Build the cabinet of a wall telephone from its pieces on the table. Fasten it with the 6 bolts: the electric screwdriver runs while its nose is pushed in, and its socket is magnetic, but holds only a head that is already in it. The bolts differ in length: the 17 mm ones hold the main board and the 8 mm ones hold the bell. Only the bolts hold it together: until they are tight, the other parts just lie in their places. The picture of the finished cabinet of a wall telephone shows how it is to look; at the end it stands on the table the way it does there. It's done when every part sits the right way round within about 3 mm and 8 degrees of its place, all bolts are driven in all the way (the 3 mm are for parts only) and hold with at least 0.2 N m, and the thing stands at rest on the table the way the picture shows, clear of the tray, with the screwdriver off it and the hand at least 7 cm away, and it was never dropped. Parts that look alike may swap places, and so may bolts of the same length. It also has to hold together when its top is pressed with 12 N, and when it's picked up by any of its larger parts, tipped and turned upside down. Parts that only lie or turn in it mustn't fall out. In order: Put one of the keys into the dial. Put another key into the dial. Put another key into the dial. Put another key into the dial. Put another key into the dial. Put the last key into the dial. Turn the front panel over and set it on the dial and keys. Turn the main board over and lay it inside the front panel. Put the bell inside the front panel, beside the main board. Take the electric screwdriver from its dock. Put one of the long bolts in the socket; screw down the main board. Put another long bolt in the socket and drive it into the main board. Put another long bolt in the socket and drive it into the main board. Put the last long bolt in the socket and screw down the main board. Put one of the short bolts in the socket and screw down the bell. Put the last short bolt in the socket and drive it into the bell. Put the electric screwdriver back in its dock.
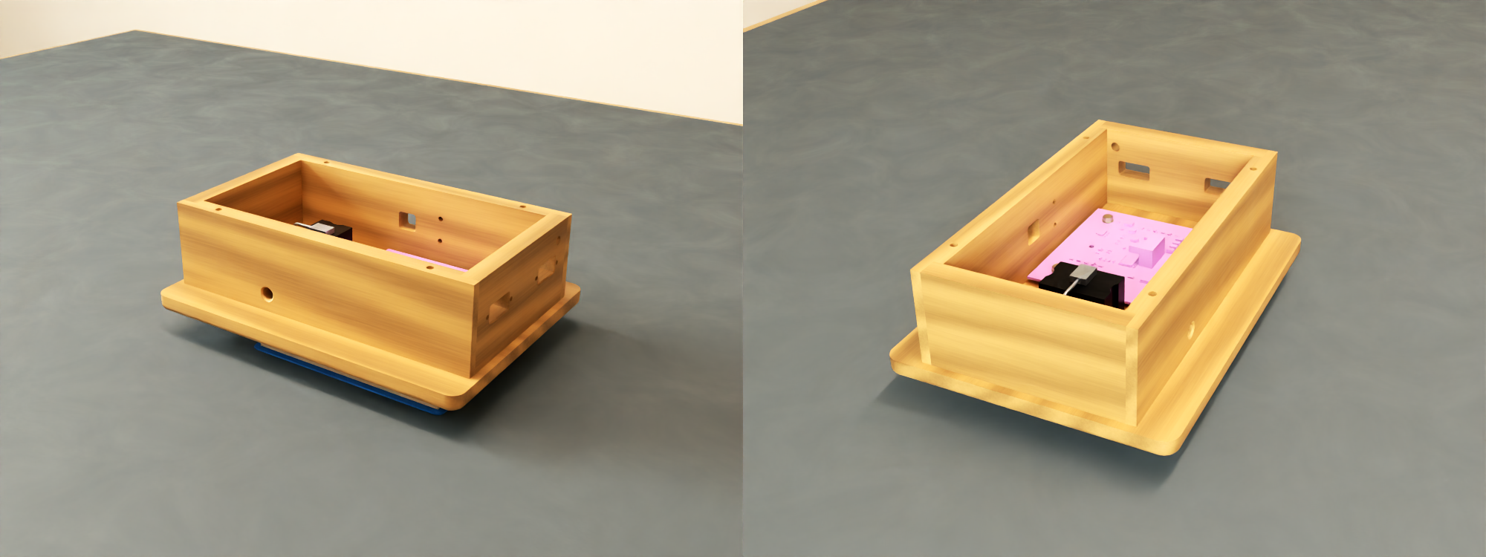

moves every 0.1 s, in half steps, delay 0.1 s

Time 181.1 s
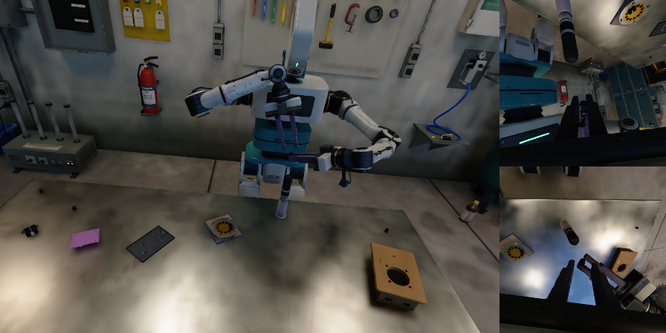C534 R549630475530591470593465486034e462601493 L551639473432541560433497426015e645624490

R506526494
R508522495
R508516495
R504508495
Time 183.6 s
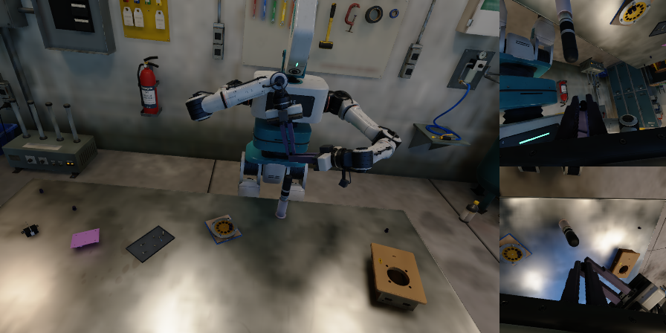C534 R551636474529591470593465486010e462604492 L551639473432541560433497426015e645624490

hold
hold
L503498498
L514492489
L525486479
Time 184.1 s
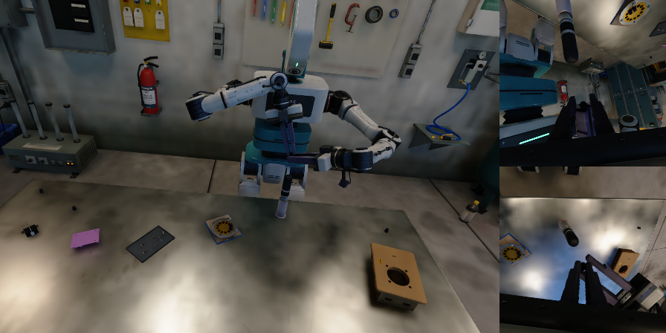C534 R551635474530591470593465486010e462604492 L552639473432541560433497426028e645623490

L525484479
L518486484
L508492490
hold
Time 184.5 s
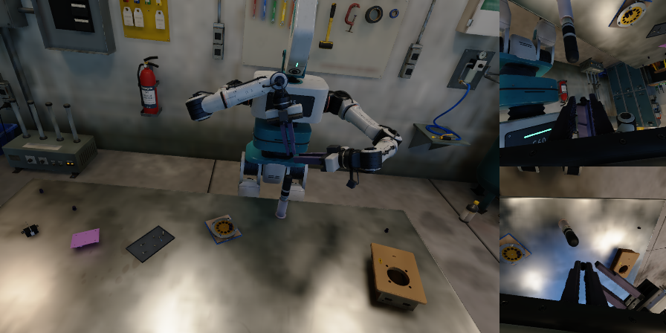C534 R551635474530591470593465486010e462604492 L556636469432541560433497426028e645622489

L500500500
hold
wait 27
R491508496503506501500 L510498494497500499500
R473524487507516500500 L528496484490504499500
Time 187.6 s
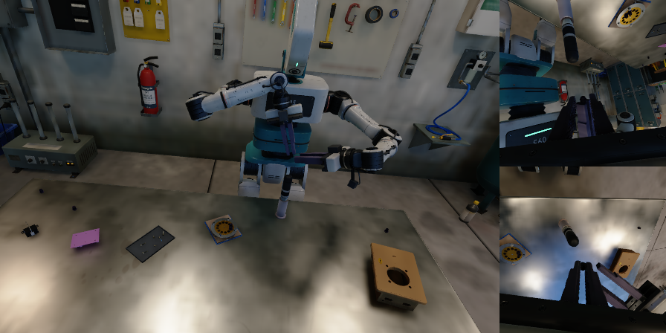C534 R551635474530591470593465486010e462604492 L557636469432541560433497426028e645622489

R454542480513526499500 L540506481476510499500
R438558478516536499500e454528520 L541530490459518495500e518478505
R431566478518540498500 L541544497448522493500
R431568478518542498500 L543550501444524493500
